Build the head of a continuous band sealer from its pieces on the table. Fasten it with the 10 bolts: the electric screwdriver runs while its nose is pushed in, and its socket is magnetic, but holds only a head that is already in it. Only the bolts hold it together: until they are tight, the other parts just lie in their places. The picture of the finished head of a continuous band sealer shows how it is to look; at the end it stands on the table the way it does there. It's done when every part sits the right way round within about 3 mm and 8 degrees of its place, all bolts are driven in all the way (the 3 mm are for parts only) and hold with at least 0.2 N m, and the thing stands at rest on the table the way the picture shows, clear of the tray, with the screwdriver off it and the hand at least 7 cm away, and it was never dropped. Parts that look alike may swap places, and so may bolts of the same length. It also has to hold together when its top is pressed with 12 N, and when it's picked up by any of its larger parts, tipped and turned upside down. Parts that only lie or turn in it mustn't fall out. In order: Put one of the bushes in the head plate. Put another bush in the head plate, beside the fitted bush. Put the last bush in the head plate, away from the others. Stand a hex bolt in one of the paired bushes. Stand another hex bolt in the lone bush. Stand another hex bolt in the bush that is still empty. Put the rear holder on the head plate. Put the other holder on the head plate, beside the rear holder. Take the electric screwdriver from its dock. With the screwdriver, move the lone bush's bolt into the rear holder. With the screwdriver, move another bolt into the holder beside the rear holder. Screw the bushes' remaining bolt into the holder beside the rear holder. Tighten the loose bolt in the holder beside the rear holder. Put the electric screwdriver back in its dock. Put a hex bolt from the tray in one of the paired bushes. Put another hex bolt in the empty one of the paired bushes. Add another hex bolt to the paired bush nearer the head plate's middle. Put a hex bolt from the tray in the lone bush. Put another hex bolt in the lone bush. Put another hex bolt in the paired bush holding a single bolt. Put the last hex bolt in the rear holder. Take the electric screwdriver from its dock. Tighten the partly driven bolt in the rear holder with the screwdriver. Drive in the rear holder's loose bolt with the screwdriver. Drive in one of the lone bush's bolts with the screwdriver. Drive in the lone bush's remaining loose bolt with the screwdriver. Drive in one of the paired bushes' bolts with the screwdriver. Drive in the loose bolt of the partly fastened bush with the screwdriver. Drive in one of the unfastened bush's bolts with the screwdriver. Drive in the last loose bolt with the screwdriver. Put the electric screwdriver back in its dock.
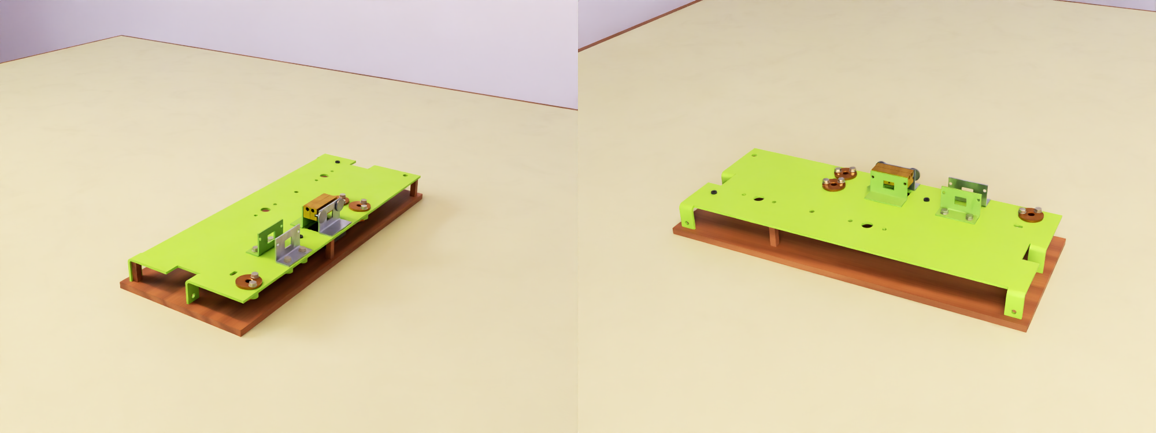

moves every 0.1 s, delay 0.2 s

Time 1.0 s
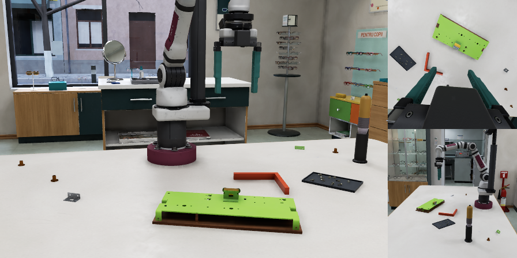C511 R526525487500600500403500478080

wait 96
R499500500500500500464
R494502499500500502500
R487504499500499505500
R481506499500498507500
R475508499500498509500
R465511500500497512500
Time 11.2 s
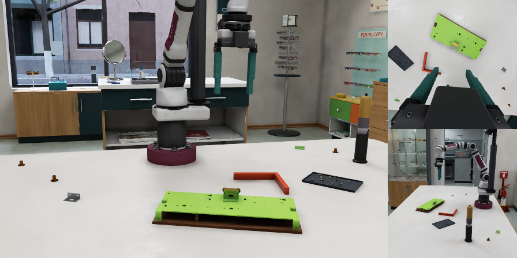C511 R523527487496600500403496477055

R456513501501496516500
R450516501502495518500
R447518502504495519500
R447518505506494520500
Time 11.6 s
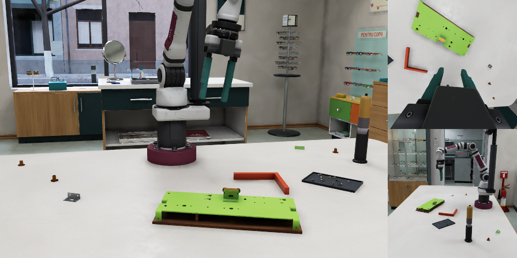C511 R507531487478598500406479472044

R449517507507494520500
R451517508508493520500
R451517508510492519500
R450517509512492519500
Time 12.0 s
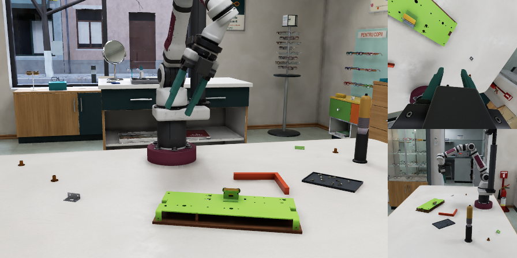C511 R488538489456590505416460463044

R449517511513492518500
R449517513514491517500
R450517514516491516500
R452517516517491515500
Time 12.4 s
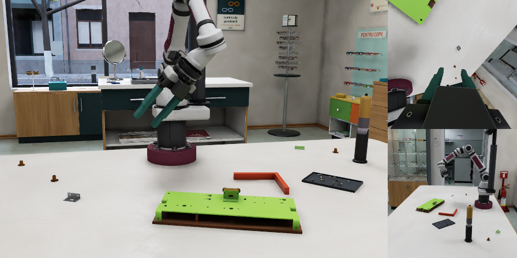C511 R467545492434574512433448447044

R453518518518491514500
R454520518519491512500
R454521518520491511500
R456522520520492509500
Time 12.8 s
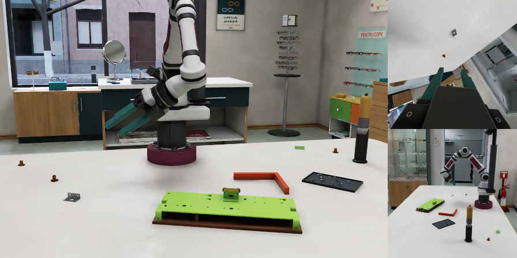C511 R445554500417553518453453425044

R457522522520492507500
R457524523520493505500
R458526523519493503500
R460526523518494500500
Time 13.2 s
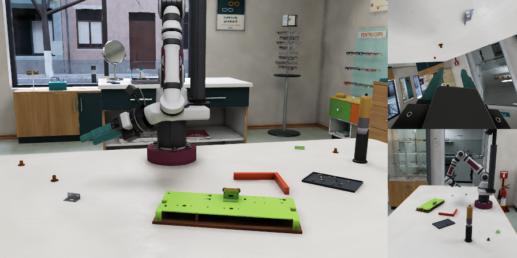C511 R426563508410537521467472410044

R464526522516495499500
R475524518511496499500
R486522513507497499500
R493518508
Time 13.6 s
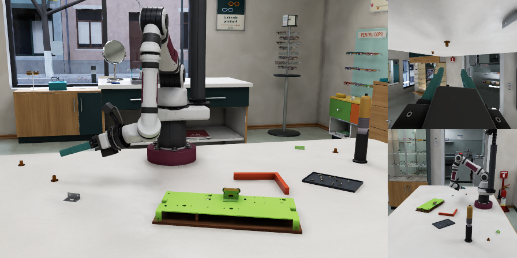C511 R410573517408531523474495404044

R496514504502500499500
R498511502
R500508501
hold
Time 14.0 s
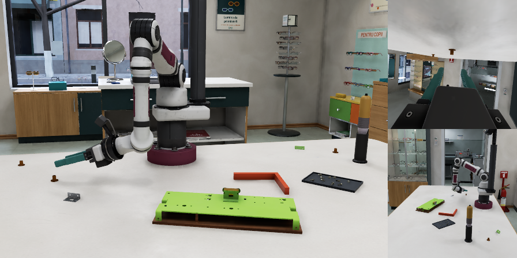C511 R407580520408531523476500403044

hold
hold
hold
hold
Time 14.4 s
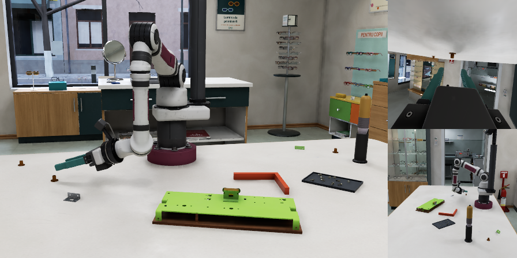C511 R407582521408531523476500403044

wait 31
R500500500500500500478
R499501500500501500500
R498502501500503501500
R497503501501505501500
R496505501501507501500
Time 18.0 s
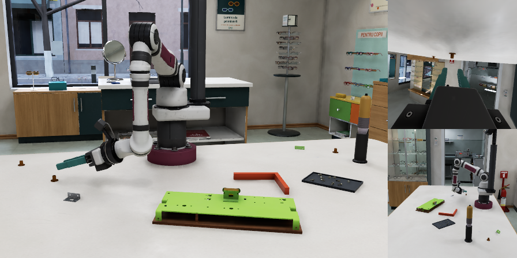C511 R407582521408531524475500403022

R495507501501510501500
R494508502500514501500
R494509502500514500500
R494509501499512499500
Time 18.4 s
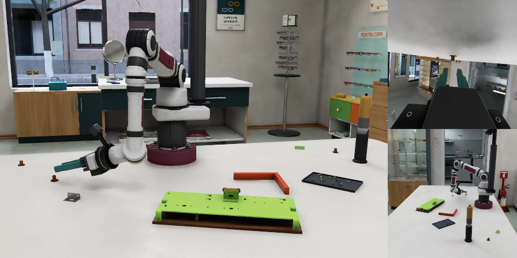C511 R405585521412529539460500408022

R494509502499510499500
R495509503499507499500
R495508504499504500500
R495506503
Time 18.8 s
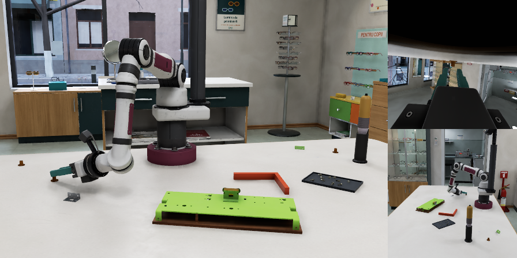C511 R403588522419530551447500415022

R496504502500501500500
R498503501
R498502501
hold
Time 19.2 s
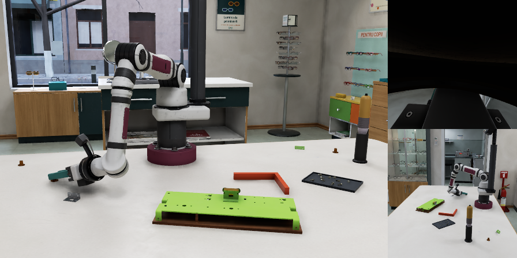C511 R401591523421530553444500417022

R499501501
R499502501500500500478
hold
hold
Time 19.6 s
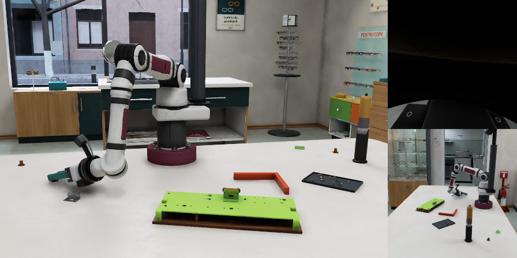C511 R400591524421530553444500417017

hold
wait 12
R500498500
R500497500
R500497500
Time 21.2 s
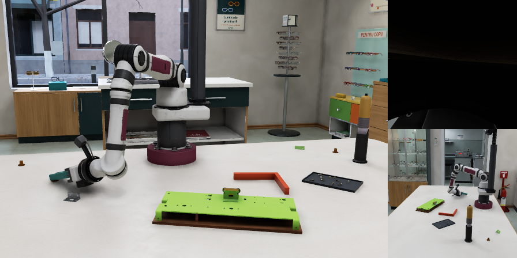C511 R400591524421530553444500417010

R500497500
R500495500500501499500
R500493501500502498500
R500490503500504496500
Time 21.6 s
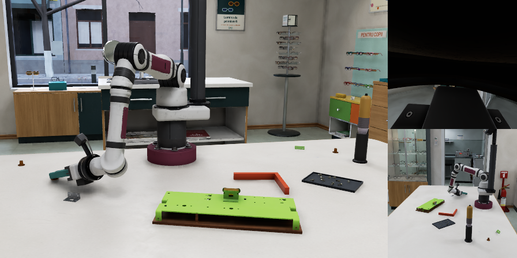C511 R400590524421530553444500417010

R499490504499507492500
R499495506498512485500
R500499508496516478500
R501502508493517474500
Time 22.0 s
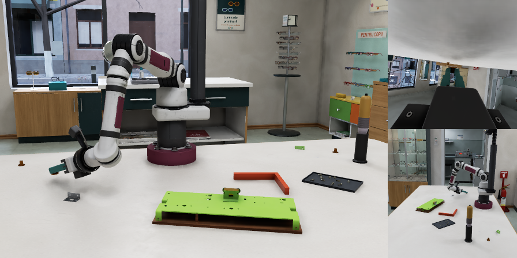C511 R400586525431541560436507423010

R502503507490516473500
R502503505487513472500
R502502504484511472500
R501502503482509474500
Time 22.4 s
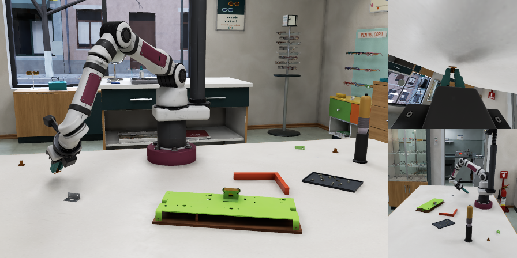C511 R401587528467569565427525436010

R501502502479508475500
R500501501477507477500
R499500501474506479500
R498500500472505482500
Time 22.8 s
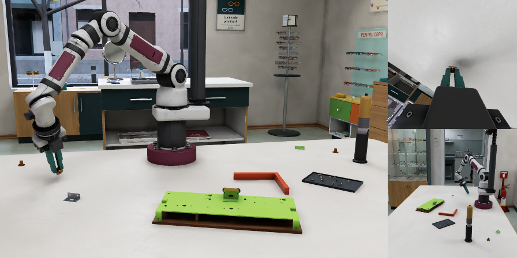C511 R401588529503590543430532436010

R497499500471505486500
R495498500471505490500
R495497500473505494500
R495498500478504497500
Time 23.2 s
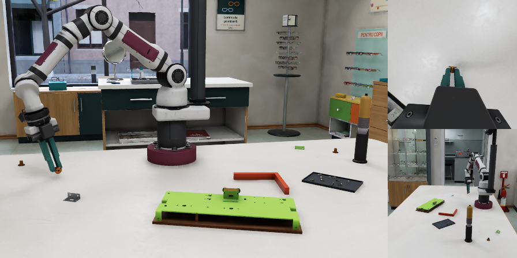C511 R400588529525597503431520430010

R496501500484503499500
R497504500489502500500
R497507500492502500500
R498508500
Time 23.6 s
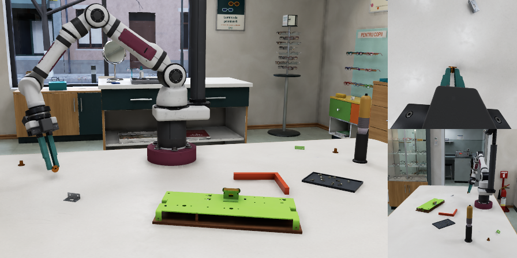C511 R398588529527594479428505431010

R500508500498501501500
R500507501
R500506501
R500504500
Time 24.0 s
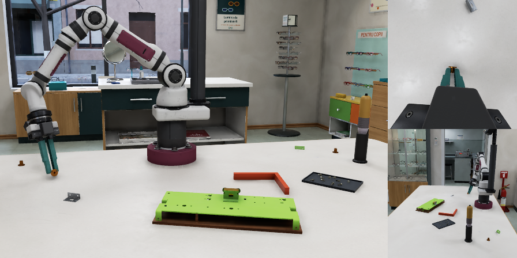C511 R398591529526593472427500432010

R501503500
R501503500
R500502499
hold
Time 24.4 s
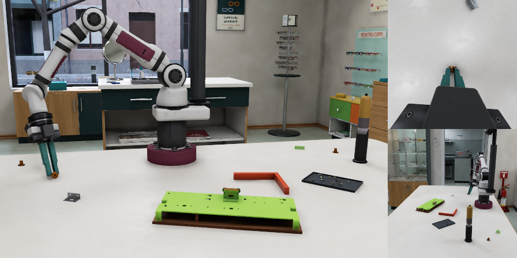C511 R398592530525593472427500432010

hold
R500502499499500500500
hold
hold
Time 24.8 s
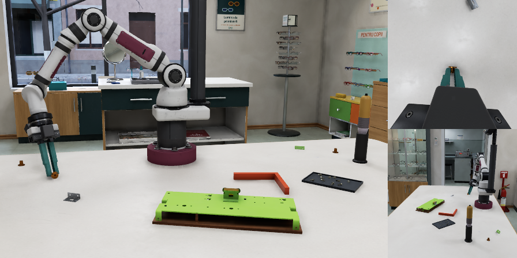C511 R398593530526593472427500431010

hold
R500501500500500500514
R500501500500500500512
hold
hold
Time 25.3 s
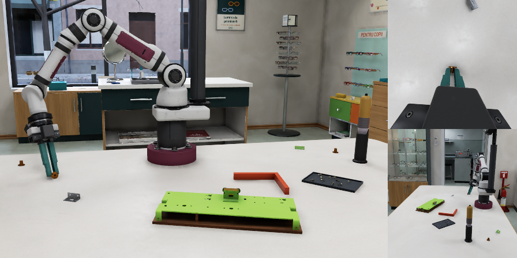C511 R398593530526592472427500431022

R500500500
hold
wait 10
R500499500500500500519
R500498500
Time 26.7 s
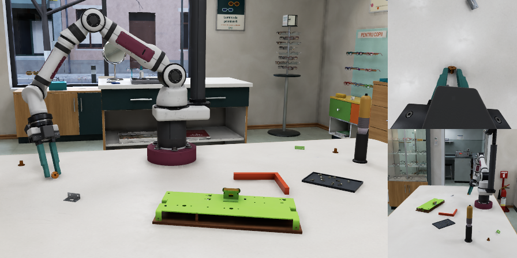C511 R398593530526592472427500432022

R499497500
R500496500
R500495501501500500500
R500493501
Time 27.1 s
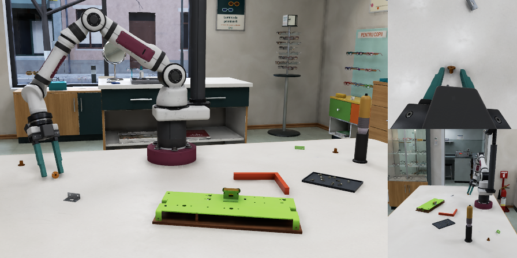C511 R397592530526592472427500432041

R500489501503499500500
R501486501507498499500
R503488501514497499500
R506493500521497499500
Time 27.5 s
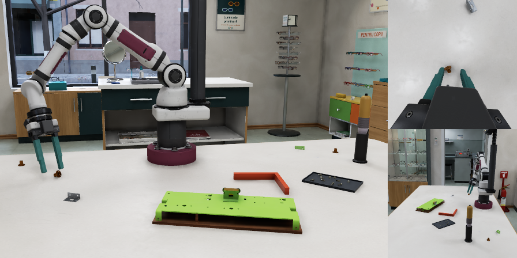C511 R398587530526594477428503431041

R507495499527496502500
R507496500530496506500
R505496500531497511500
R504495499530497515500
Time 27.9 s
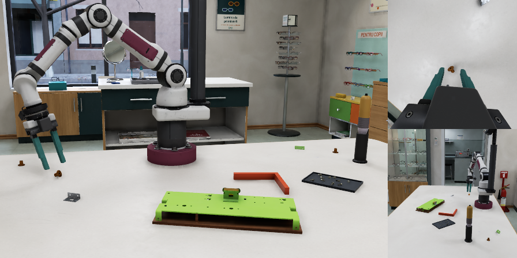C511 R400585530525596507431523432041

R503494498528497519500
R503494498526497521500
R502493497524496524500
R500492497521494526500
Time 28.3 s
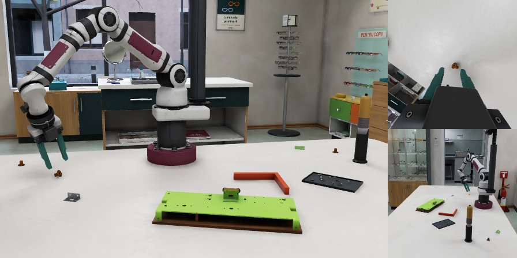C511 R401583530503588547426533441041

R499492496519493527500
R499491495516492528500
R500492493513490528500
R501494493511488528500
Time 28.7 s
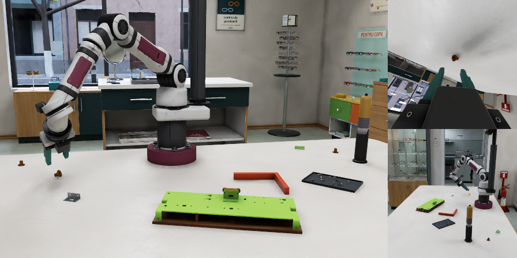C511 R402579528464562570420519443041

R501502494508489523500
R501512496504493514500
R501517498502497506500
R501516500
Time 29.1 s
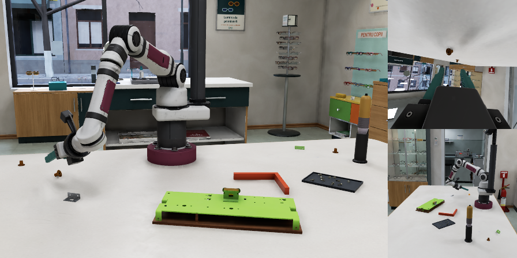C511 R402579525439539569426502433041

R501512500500499500500
R500509500
R500506500
hold
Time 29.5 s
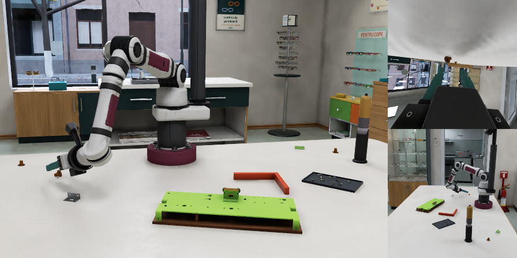C511 R402585525436536568427500432041

hold
hold
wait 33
R500499501501498501500
R500498502501495502500
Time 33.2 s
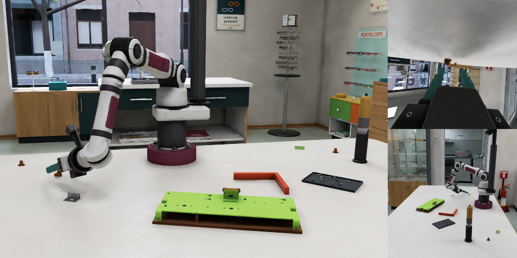C511 R402586525436537568427500432041

R500498503502493503500
R500498503502492503500
R500497504502489503500
R500495504503486504500
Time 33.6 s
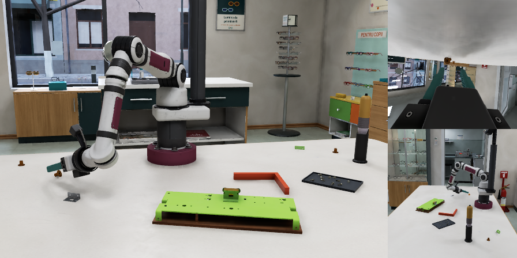C511 R402585526429533563434499425041

R501494505502483504500
R501493505501481502500
R502493505500481500500
R503494505498482499500
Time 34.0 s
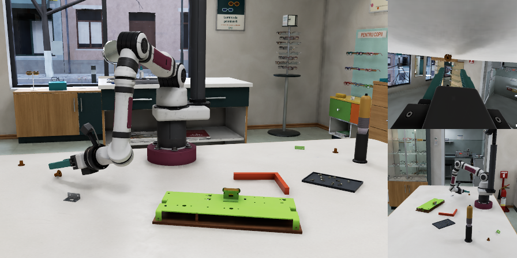C511 R402583528415528544453499411041

R504496506496484497500
R504498507494486495500
R504500506494490494500
R504503505494493494500
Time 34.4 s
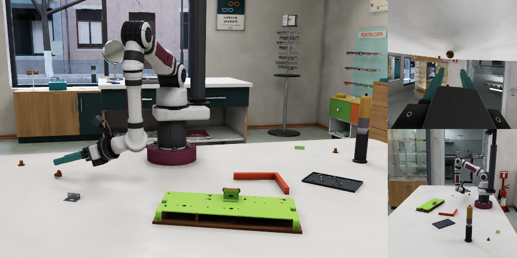C511 R404581530408533521476495403041

R502507503496496496500
R501509502498498498500
R500509501499499499500
R500507501
